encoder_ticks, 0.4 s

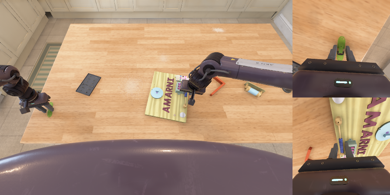R joints 77 50 -105 102 -59 -26 -30, 484 -229 68, 25 -5 -97, 21 98 0, 23. L joints 68 67 -103 62 -62 8 100, 402 551 18, -10 -2 -99, -23 97 0, 29. Torso joints 769. Base. Head 0 62. Camera 120 2 701, 47 0 -88, 0 -100 0
2923,2616,853,3203,1375,1752,1703,23,2819,2816,880,2752,1342,2144,3190,29,769,0,0,2048,2047,2754

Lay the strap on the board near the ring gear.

2923,2616,853,3203,1375,1752,1703,23,2813,2810,879,2743,1347,2147,3189,0,769,0,0,2048,2048,2752
